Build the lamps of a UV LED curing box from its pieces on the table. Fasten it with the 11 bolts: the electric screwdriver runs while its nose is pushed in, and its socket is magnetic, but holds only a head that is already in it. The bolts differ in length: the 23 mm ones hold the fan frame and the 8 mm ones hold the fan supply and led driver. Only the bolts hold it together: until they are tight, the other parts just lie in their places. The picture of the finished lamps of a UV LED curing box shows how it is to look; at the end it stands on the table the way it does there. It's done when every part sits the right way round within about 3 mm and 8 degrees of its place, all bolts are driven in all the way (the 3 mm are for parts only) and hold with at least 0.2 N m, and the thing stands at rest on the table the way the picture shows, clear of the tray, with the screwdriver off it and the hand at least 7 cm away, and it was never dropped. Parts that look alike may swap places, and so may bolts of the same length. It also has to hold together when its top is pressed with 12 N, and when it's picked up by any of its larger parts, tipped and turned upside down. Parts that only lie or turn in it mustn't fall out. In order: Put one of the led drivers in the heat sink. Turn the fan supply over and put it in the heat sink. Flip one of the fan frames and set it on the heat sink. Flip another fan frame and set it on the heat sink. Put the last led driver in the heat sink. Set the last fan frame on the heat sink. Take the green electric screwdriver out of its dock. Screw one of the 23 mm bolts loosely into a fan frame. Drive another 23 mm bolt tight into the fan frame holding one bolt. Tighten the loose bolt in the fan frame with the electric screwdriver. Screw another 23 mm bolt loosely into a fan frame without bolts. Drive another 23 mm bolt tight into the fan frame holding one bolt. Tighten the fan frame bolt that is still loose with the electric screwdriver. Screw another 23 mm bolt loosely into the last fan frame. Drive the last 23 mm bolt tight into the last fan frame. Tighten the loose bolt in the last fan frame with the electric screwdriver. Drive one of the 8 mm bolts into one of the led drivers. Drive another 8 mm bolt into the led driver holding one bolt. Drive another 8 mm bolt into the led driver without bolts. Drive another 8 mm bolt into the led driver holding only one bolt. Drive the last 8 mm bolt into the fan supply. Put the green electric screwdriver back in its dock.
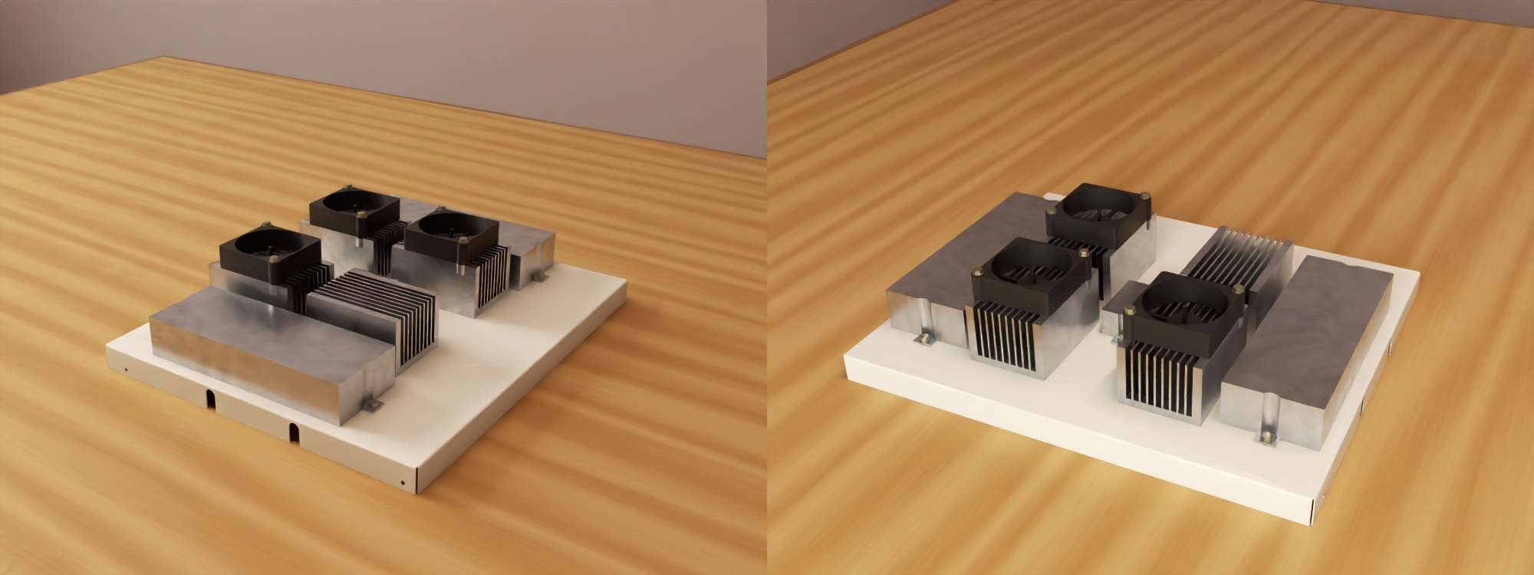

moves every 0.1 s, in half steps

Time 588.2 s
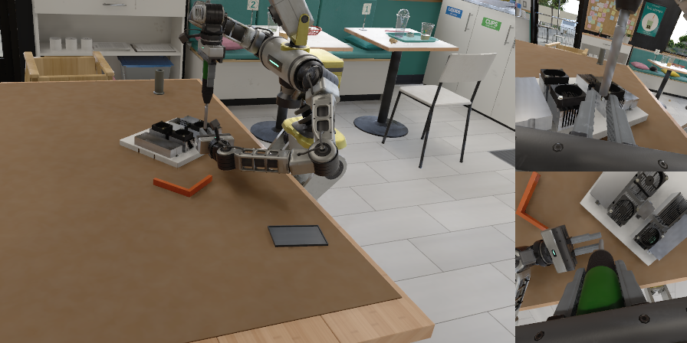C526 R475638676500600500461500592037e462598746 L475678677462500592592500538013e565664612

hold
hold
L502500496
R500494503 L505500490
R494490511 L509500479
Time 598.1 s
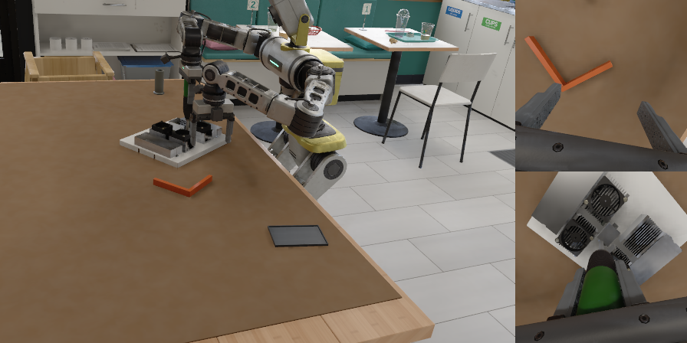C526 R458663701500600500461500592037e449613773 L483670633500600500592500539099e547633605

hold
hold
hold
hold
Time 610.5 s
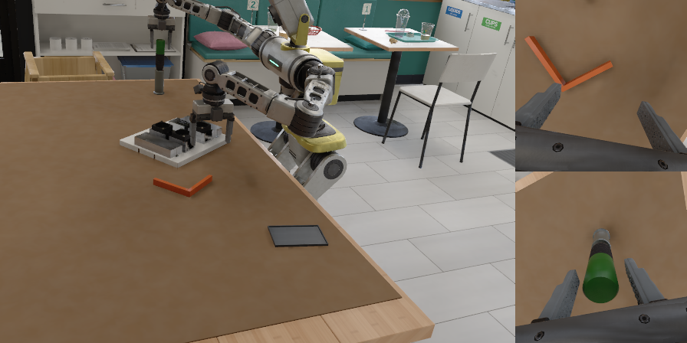C526 R413653837499600501598501522060e482620843 L483670633500600500592500539099e547633605

R500422500
R502426499
R502444499
R500462500
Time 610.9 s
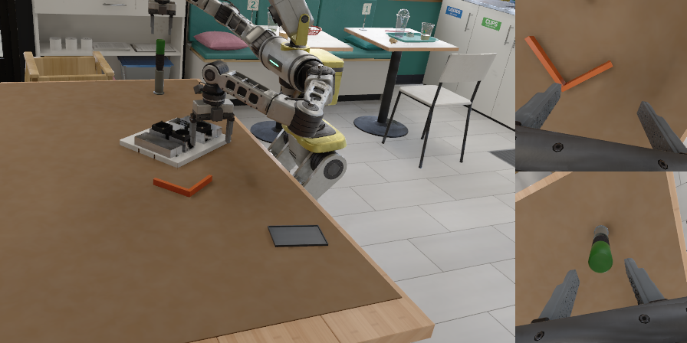C526 R413639837499600501598501522060e480613840 L483670633500600500592500539099e547633605

R498482501
R500496500
R500500500
hold
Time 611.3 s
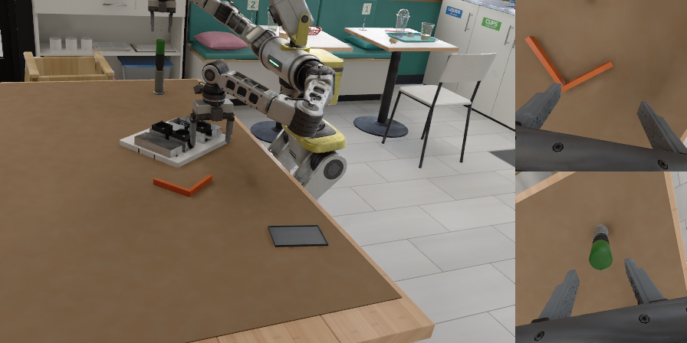C526 R413637837499600501598500522060e479612839 L483670633500600500592500539099e547633605

hold
hold
hold
hold
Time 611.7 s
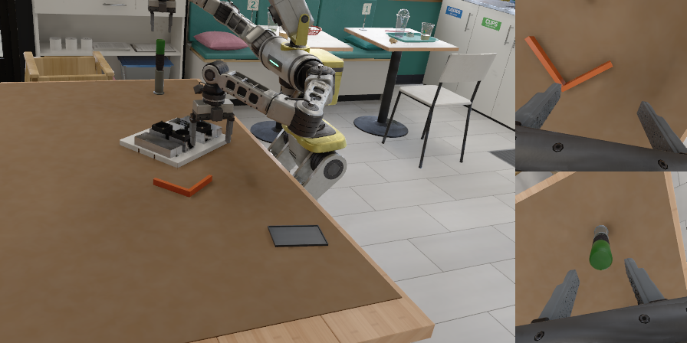C526 R413637837499600501598500522060e479612839 L483670633500600500592500539099e547633605

done
